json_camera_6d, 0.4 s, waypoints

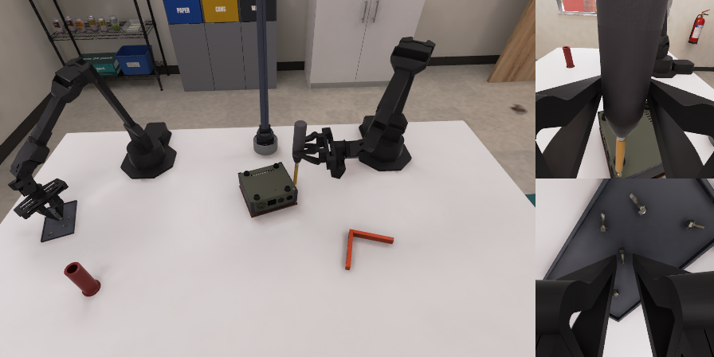R -702 125 1007, 1 71 71, -44 64 -63, 14. L 86 -84 875, -99 6 10, 3 -70 71, 35. Camera 810, -2 -70 -71
{"right": {"position": [-0.702, 0.125, 1.007], "rotation": [0.898, 0.302, -0.321, -0.440, 0.639, -0.630], "gripper": 0.014}, "left": {"position": [0.086, -0.084, 0.875], "rotation": [-0.114, -0.710, -0.694, 0.031, -0.701, 0.712], "gripper": 0.035}}

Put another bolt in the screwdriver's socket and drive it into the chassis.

{"right": {"position": [-0.704, 0.116, 0.996], "rotation": [0.897, 0.305, -0.319, -0.441, 0.636, -0.633], "gripper": 0.014}, "left": {"position": [0.086, -0.084, 0.875], "rotation": [-0.114, -0.711, -0.694, 0.031, -0.701, 0.713], "gripper": 0.025}}
